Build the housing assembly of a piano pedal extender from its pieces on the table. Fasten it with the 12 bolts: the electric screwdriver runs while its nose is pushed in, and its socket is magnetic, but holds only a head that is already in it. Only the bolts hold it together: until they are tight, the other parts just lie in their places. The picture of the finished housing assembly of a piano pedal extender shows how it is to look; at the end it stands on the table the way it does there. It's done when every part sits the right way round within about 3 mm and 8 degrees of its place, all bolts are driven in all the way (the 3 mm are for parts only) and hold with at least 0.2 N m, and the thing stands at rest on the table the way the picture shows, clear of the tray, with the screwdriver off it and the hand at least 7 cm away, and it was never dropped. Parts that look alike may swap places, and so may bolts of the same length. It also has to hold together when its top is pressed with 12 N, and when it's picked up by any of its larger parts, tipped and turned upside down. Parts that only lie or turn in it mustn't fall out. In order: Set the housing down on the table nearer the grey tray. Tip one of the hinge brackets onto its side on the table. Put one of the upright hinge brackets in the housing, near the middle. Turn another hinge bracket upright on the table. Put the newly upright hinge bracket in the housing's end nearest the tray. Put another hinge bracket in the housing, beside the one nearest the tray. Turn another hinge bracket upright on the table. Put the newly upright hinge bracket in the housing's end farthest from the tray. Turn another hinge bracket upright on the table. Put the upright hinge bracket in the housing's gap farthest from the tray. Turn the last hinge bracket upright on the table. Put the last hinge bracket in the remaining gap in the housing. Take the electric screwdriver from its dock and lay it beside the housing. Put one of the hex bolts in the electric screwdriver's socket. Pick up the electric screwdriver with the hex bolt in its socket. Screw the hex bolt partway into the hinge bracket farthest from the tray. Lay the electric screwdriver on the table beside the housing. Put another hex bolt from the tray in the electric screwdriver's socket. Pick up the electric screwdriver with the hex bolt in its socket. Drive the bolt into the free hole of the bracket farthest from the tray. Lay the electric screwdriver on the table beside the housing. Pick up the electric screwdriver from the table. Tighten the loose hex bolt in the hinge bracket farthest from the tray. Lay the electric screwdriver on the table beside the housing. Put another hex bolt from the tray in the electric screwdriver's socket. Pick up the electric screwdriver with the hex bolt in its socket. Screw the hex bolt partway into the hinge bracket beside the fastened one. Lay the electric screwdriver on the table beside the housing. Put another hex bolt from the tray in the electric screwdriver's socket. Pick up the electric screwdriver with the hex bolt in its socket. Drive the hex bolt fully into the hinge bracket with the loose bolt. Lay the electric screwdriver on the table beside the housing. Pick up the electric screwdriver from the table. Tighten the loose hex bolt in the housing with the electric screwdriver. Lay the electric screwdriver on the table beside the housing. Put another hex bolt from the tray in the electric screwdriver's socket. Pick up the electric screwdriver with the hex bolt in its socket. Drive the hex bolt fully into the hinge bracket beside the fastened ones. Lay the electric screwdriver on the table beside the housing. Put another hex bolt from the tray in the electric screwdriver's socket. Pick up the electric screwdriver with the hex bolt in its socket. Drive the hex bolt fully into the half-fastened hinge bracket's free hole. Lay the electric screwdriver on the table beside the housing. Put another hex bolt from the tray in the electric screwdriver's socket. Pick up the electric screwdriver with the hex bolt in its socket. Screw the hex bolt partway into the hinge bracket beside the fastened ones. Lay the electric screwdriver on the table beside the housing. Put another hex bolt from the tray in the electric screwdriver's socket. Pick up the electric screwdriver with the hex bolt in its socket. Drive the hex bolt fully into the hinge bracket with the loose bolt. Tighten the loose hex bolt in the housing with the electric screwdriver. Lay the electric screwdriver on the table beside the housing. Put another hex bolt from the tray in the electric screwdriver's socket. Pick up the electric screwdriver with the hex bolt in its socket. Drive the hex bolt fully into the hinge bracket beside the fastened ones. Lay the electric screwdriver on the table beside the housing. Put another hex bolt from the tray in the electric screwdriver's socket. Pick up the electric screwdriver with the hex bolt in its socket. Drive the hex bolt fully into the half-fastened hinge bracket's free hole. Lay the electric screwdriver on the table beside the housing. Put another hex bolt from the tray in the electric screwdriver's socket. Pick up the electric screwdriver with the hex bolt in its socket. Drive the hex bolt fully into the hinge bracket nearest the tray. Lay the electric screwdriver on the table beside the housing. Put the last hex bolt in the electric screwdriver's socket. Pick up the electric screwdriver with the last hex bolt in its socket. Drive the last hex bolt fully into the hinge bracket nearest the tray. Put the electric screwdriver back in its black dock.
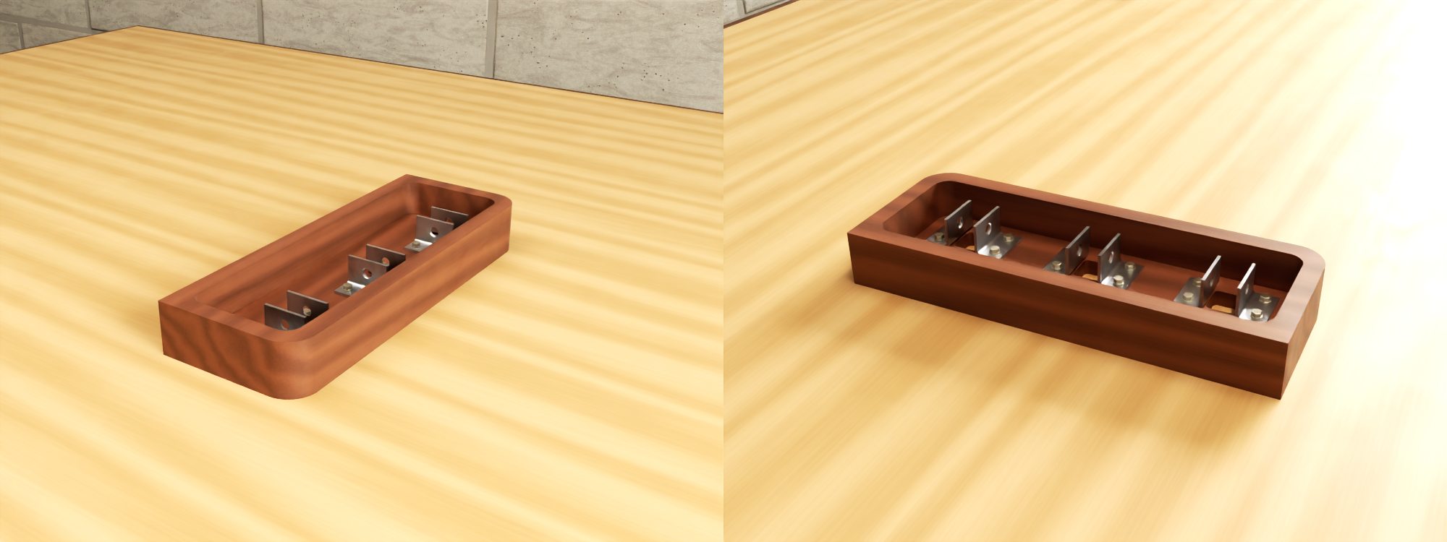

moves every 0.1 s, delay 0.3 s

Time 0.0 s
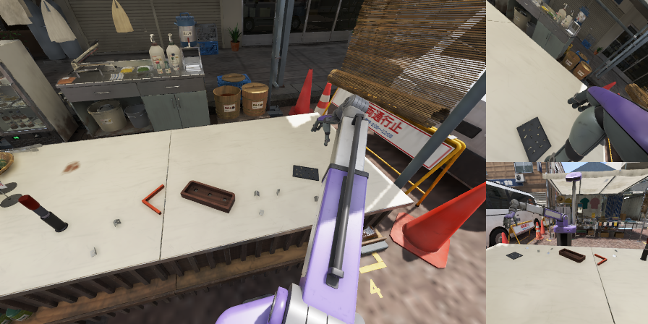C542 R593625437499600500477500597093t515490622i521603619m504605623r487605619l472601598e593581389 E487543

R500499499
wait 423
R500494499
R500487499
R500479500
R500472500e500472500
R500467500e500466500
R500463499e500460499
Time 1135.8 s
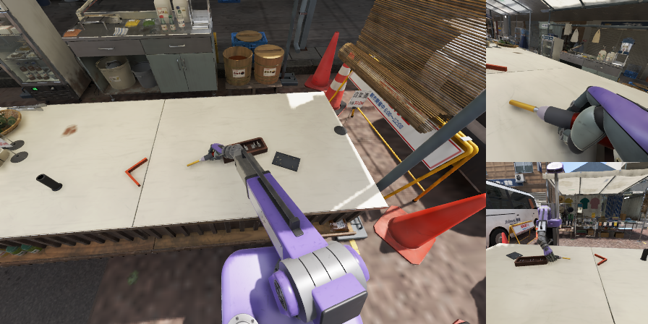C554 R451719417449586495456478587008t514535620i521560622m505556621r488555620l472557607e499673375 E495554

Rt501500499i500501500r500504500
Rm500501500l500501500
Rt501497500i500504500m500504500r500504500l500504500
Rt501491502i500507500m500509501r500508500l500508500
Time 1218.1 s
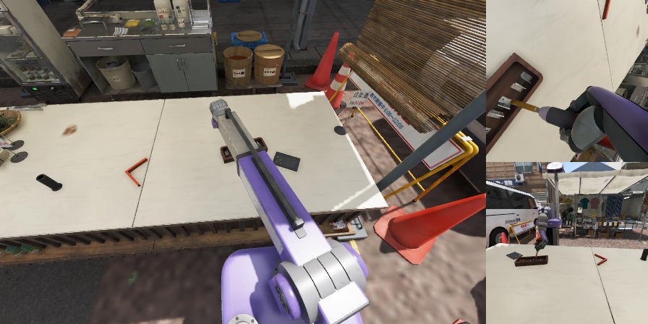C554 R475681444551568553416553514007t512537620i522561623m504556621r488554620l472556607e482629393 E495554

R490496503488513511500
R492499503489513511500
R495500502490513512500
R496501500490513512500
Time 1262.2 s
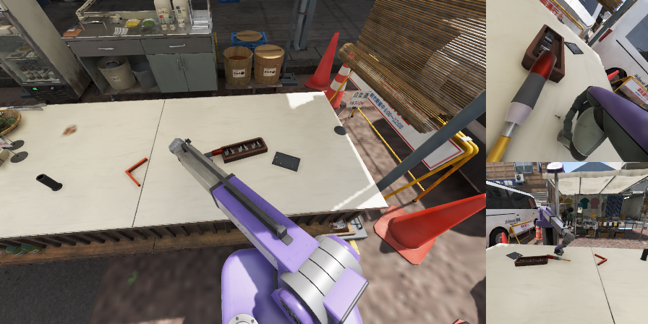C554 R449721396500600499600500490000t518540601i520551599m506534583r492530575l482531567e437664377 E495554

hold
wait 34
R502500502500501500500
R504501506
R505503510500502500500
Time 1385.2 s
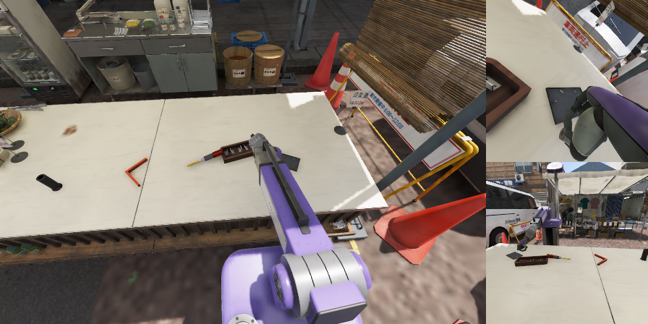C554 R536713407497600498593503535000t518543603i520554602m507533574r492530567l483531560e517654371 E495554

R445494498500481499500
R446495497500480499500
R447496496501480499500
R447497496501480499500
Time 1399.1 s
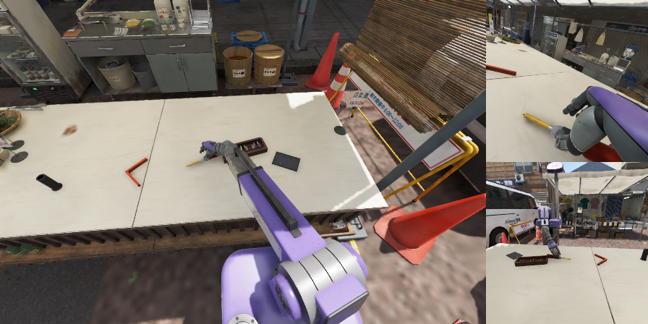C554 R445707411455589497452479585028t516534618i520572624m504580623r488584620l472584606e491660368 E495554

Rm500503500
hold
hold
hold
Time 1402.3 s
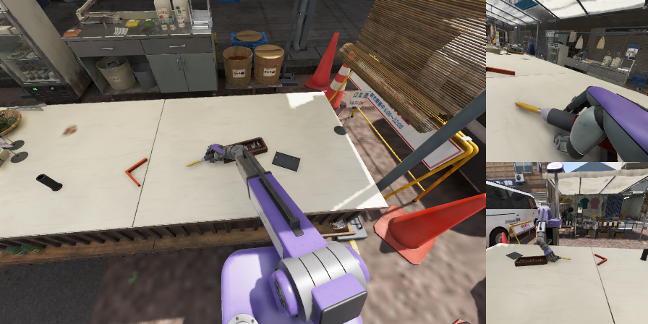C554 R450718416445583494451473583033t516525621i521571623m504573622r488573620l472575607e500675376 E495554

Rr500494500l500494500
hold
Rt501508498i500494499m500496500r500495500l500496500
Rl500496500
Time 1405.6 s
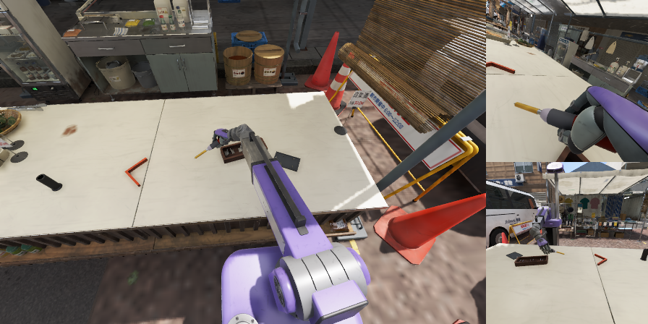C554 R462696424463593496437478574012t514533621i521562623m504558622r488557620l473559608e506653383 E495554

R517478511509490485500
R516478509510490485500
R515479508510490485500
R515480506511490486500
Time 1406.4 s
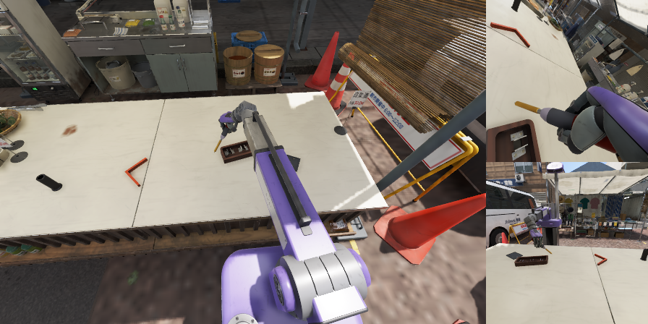C554 R477681434500599515414493550012t515533621i521562623m504558622r488557620l473559608e508631391 E495554

R519489499513490487500t502513496
R520491498513490488500
R522492498513491489500
R527494498514491489500
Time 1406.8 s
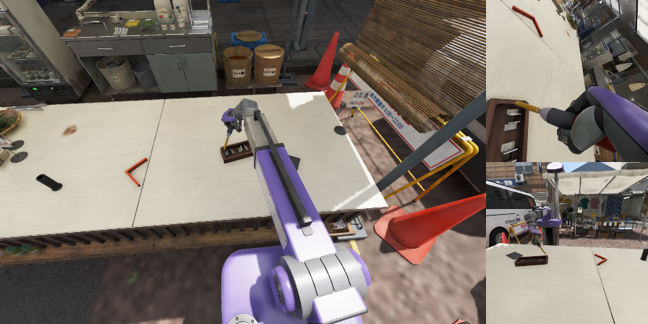C554 R484676435514594531408501539012t515534621i521562623m504558622r488557620l473559608e509626387 E495554

R530497498514491490500
R531500498513491491500
R531503499510493493500
R524507499507495495500
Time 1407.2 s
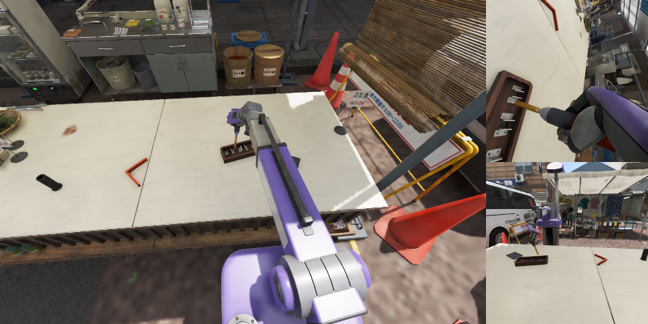C554 R493674436522584550404509528011t515534621i521562623m504558622r488557620l473559608e513626382 E495554

R516510500504497497500
R507509500t501512495
hold
hold
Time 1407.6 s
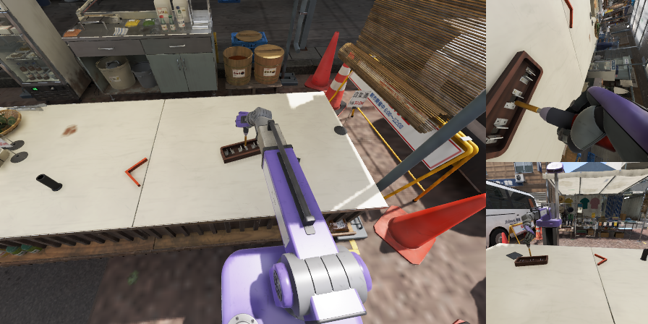C554 R503676436524575562403514521011t515534621i521562623m504558622r488557620l473559608e521629377 E495554

hold
hold
R501498499
hold
hold
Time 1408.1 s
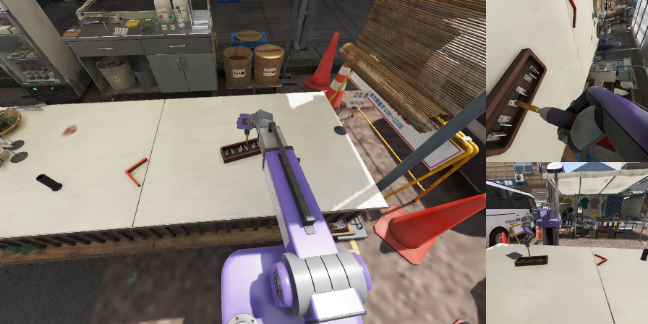C554 R504678436524574563403514520011t515535621i521562623m504558622r488557620l473559608e522632377 E495554

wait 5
Rt500511496
hold
hold
hold
hold
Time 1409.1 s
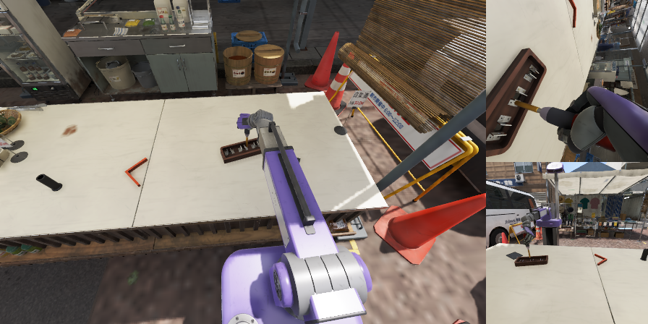C554 R504678436524574563403514520011t515535621i521562623m504558622r488557620l473559608e522632377 E495554

hold
hold
hold
hold
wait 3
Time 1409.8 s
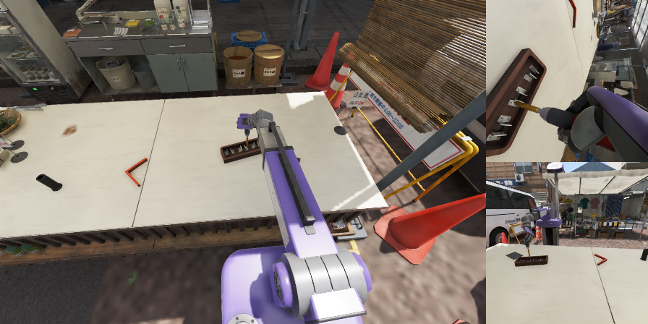C554 R504678436524574563403514520011t515535621i521562623m504558622r488557620l473559608e522632377 E495554

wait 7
Ri500492498
hold
hold
hold
Rt501513496i500491498m500498500r500498500l500498500
hold
R501500500502500500500t502512496
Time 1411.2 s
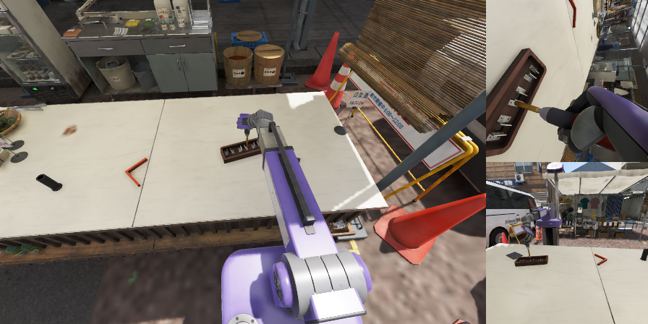C554 R504678436524574563403514520010t515535621i521562623m504558622r488557620l473559608e522632377 E495554

R502503501504500500500
R502507502505500500500
R502510501
R501511499
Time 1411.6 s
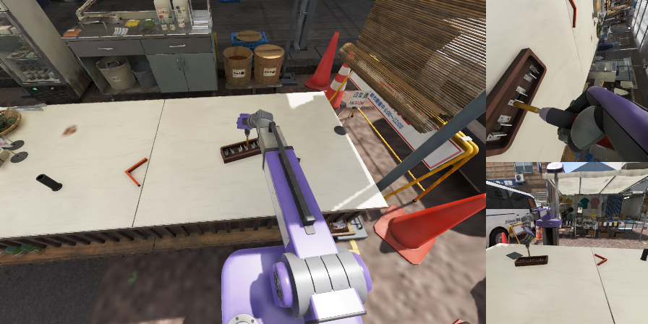C554 R504678437524574563403514520009t515535621i522562623m504556622r488555620l473557607e522632377 E495554

R501508499
R500505498
R501503499
hold
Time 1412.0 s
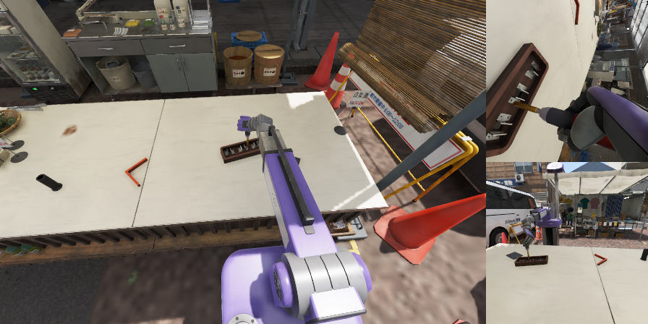C554 R504682438524571567403513521009t515535621i522562623m504556622r488555620l473557607e523636376 E495554

R501499499
hold
hold
hold
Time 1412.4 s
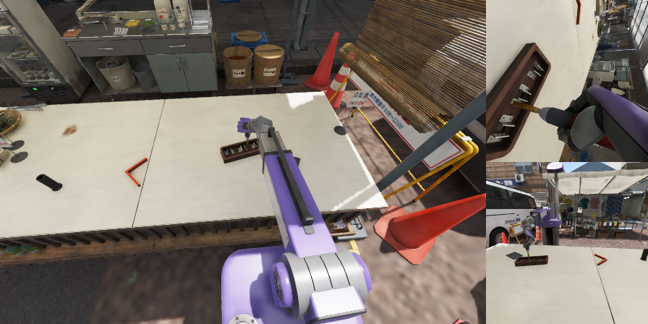C554 R504684438524571567403513521009t515535621i522562623m504556622r488555620l473557607e523638376 E495554

hold
hold
hold
hold
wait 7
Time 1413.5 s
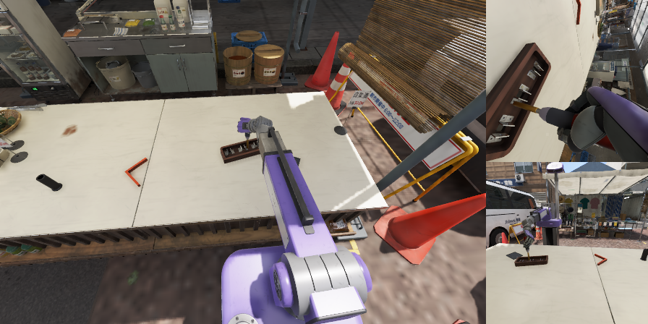C554 R504684437524571567403513521009t515535621i522562623m504556622r488555620l473557607e523638376 E495554

hold
hold
hold
hold
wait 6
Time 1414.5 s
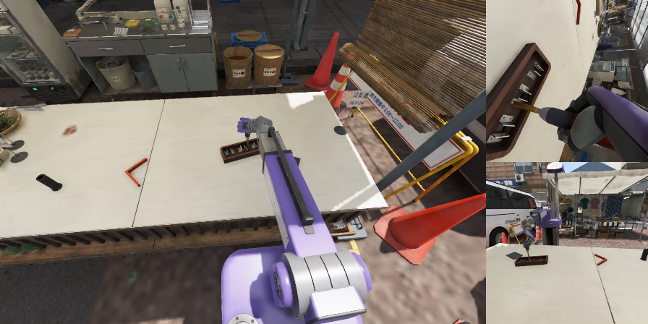C554 R504684437524571567403513521009t515535621i522562623m504556622r488555620l473557607e523638376 E495554

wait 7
R501499499500500501500
R500499499500500502500
R500499499501500503500
hold
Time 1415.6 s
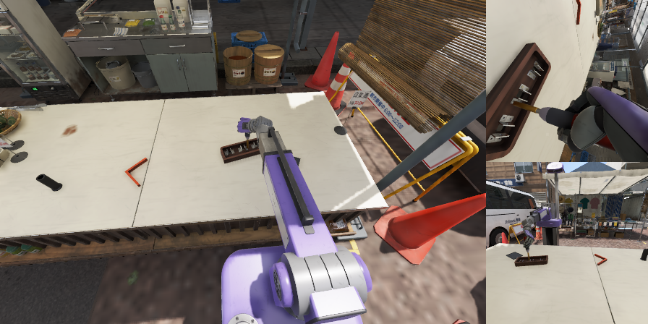C554 R504684437524571567403513521009t515535621i522562623m504556622r488555620l473557607e523638376 E495554

hold
hold
R501498499
hold
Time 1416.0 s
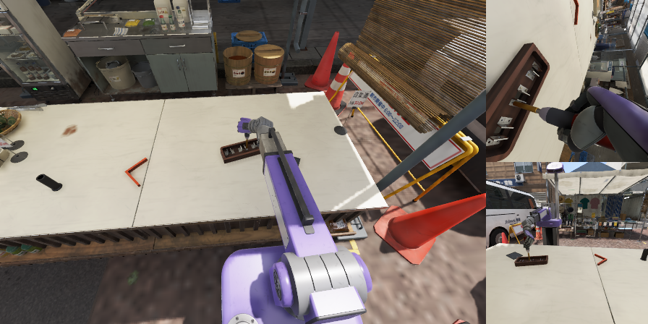C554 R504684438522571567403511521009t515535621i522562623m504556622r488555620l473557607e523639376 E495554

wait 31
R501499499
hold
R501500499
hold
hold
R501499499
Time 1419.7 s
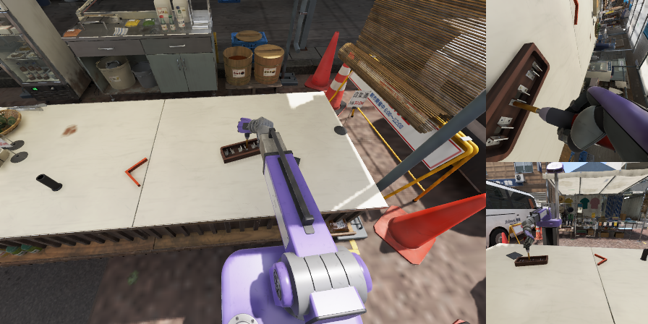C554 R504684438522571567403510521009t515535621i522562623m504556622r488555620l473557607e523639376 E495554

hold
hold
R501499499
hold
hold
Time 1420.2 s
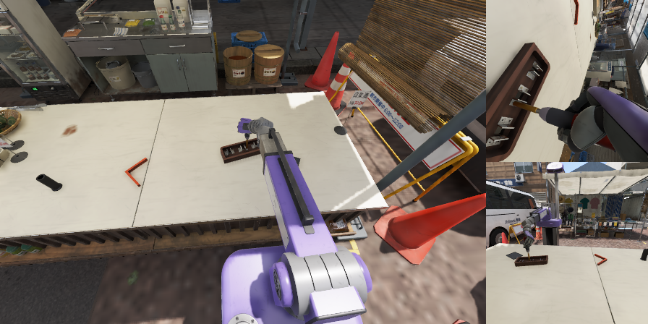C554 R504685438522571567403510521009t515535621i522562623m504556622r488555620l473557607e524640376 E495554

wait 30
R500498499
R499499498
hold
hold
R501499499
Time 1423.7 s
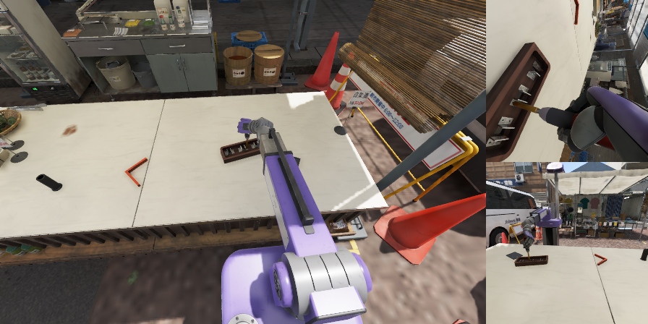C554 R504685438522571567403510521009t515535621i522562623m504556622r488555620l473557607e524640376 E495554

hold
R501499499
R501499499
hold
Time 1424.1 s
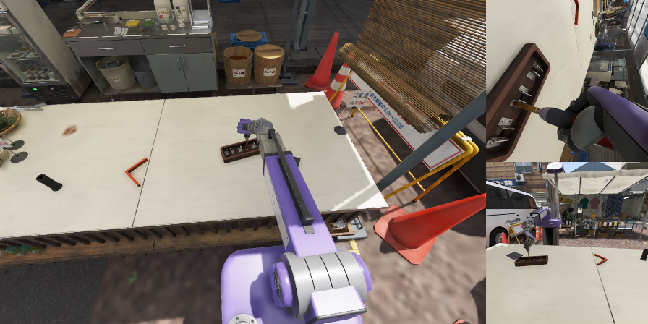C554 R504685438522571567403510521009t515535621i522562623m504556622r488555620l473557607e523640376 E495554

R501499499
R501499499
hold
R501499499
hold
hold
R500499499
hold
hold
R501499499
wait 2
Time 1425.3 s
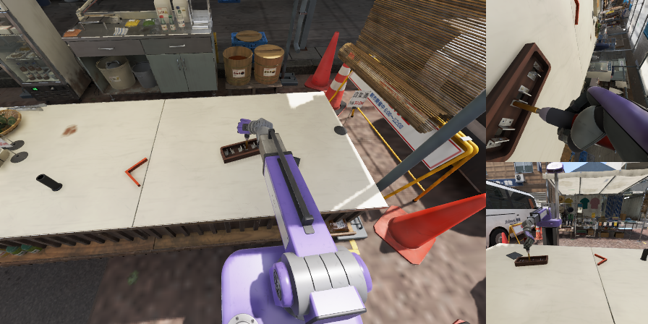C554 R504686438522571567403510521009t515535621i522562623m504556622r488555620l473557607e523640376 E495554

hold
hold
hold
hold
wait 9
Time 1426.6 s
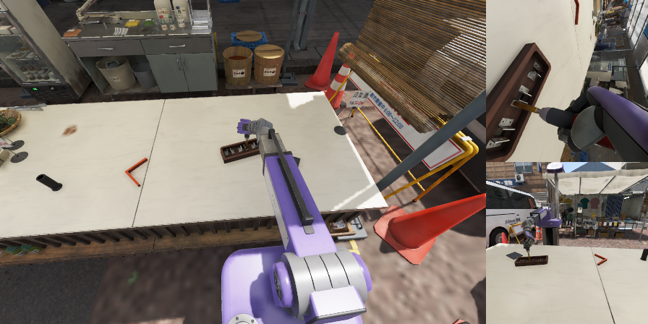C554 R504686438522571567403510521009t515535621i522562623m504556622r488555620l473557607e523640376 E495554

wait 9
Rt502513495i499490497
Rt503522490i498485495m500497498
R501500499t504528486i498481494m500496497
R501501499
R500501499t505527486i499481494m500497499
R500503500
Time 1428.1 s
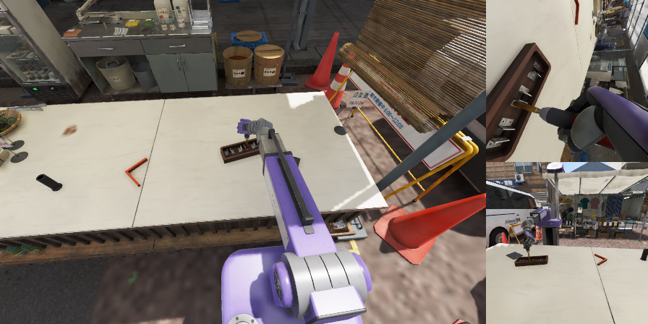C554 R504686438522571567403510521008t515535621i521561622m504555621r488555620l473557607e523640376 E495554

R500504500
hold
hold
R501502500
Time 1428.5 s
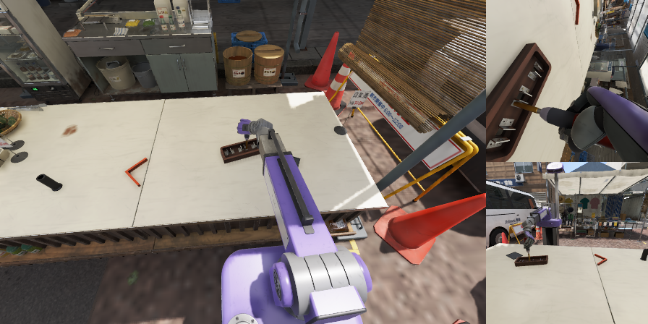C554 R504686438522571567403511521005t513536620i520561622m504551619r488555620l473557607e523641376 E495554

hold
hold
hold
R501501500
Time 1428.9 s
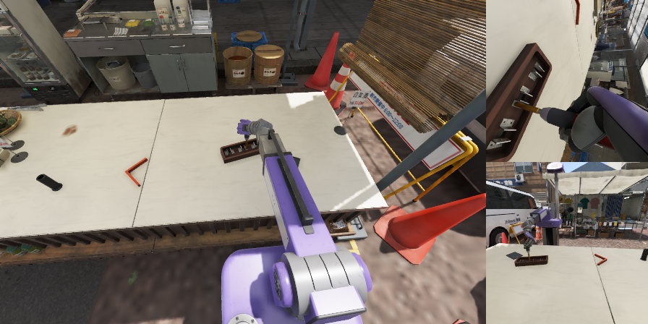C554 R504687438522571567403511521005t513536620i519561622m504550619r488555620l472557607e523641376 E495554

R501500500
R501499500
R501498500
hold
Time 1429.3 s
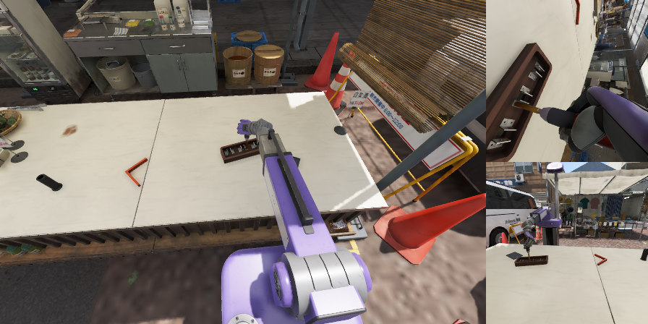C554 R504687438522571567403511521005t513536620i519561622m504550619r488555620l472557607e523641376 E495554

hold
R500500499
hold
hold
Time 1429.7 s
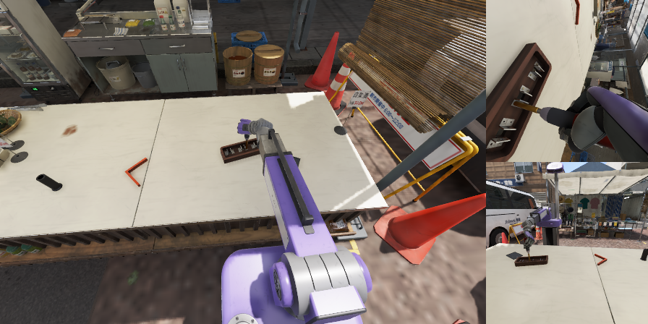C554 R504686438522571567403511521005t514536620i519561622m504550619r488555620l472557607e523641376 E495554

hold
hold
hold
hold
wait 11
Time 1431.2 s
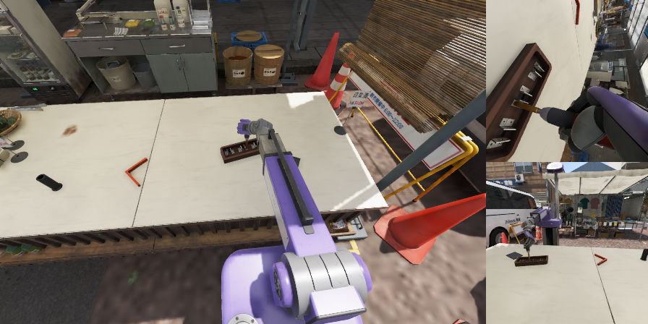C554 R504686438522571567403511521005t513536620i519561622m504550619r488555620l472557607e523641376 E495554

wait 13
Rt505527487i501481494
Rt505522490i501484495m500502501
Rt504519492i501486496m500503501
R501500500t504517493i499487496
Rt503515494i499488497m500502501
R500500503497500500500t503514495i499489497m500502501
R500500508493500500500
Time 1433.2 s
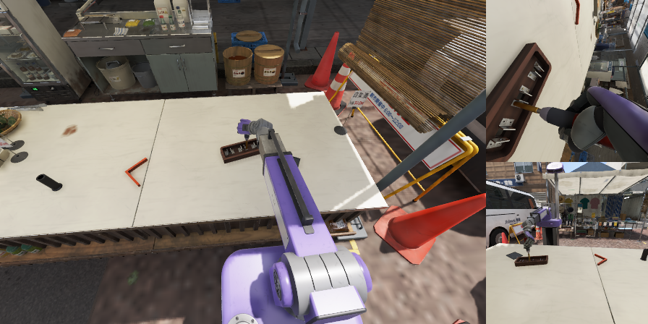C554 R504686438522571567403511521006t514536620i521561623m504552620r488555620l473557607e523641376 E495554

R499501514488500499500t503513495i500489497
R500502519484500499500
R499503522482500499500
R500504522482500499500
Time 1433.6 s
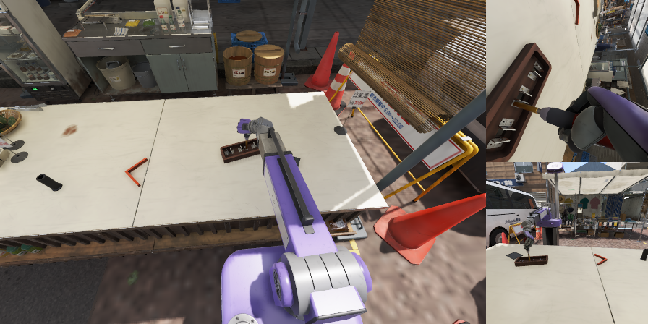C554 R504686439522573565403511520008t514535621i521562623m504554621r488555620l473557607e523640379 E495554

R499505521482500498500i499490497
R499506519483500499500t502513496
R500505515486500499500
R500503510491500499500
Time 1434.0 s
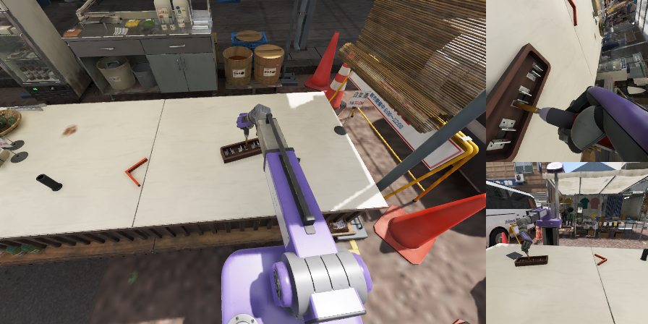C554 R503688446523585548403517517008t514535621i521562623m504555621r488555620l473557607e522636395 E495554

R500499504495500499500
R500496501t503512495
R501492499
R501488499
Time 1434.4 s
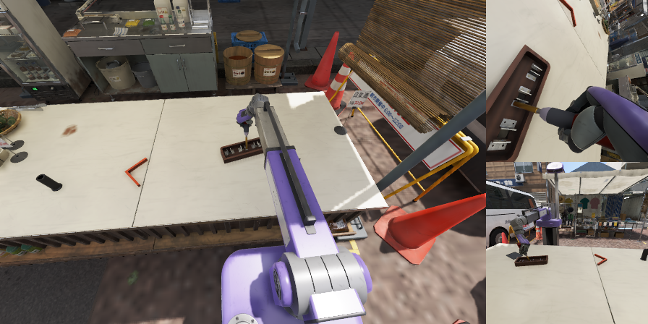C554 R503691451525592531403521513008t514535621i521562623m504555621r488555620l473557607e520635410 E495554

R500485499
R499483499
R495483497
R491483495
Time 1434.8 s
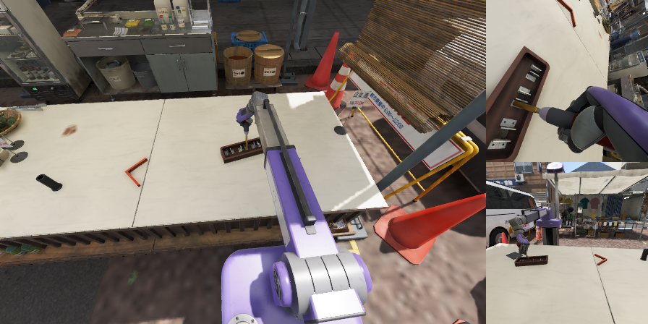C554 R503689452525592530403522513008t515535621i521562623m504555621r488555620l473557607e520633411 E495554

R491488495
R495493497
hold
hold
